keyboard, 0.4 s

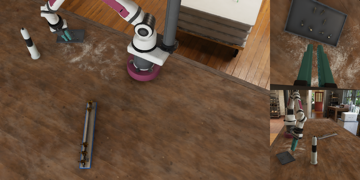R -364 1034 1013, 12 95 27, 96 -18 22, 9. Camera 1848, -1 84 55, 100 1 0

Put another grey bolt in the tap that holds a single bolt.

> a15 f8 w72 k7 e8 j6
